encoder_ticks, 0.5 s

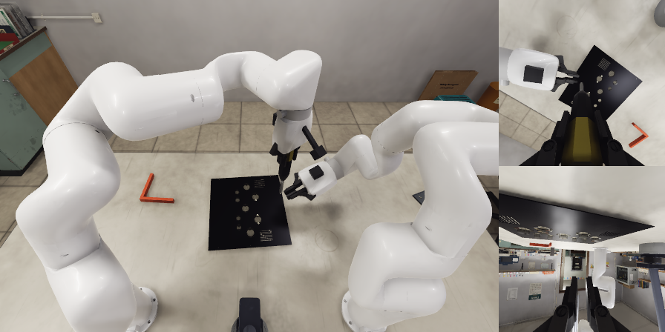R joints -3 18 0 132 59 82 25, 401 -147 119, -32 87 -38, -93 -37 -5, 12. L joints 43 14 11 85 -3 81 93, 393 -106 313, 0 0 -100, -62 79 0, 33. Camera -82 0 806, 66 0 -75, 0 -100 0
2018,2248,2044,3550,2723,2977,2330,12,2540,2213,2174,3015,2018,2970,3102,33

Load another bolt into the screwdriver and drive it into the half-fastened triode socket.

2073,2184,2103,3638,2756,2822,2012,9,2482,2183,2143,3123,2030,2892,3016,0
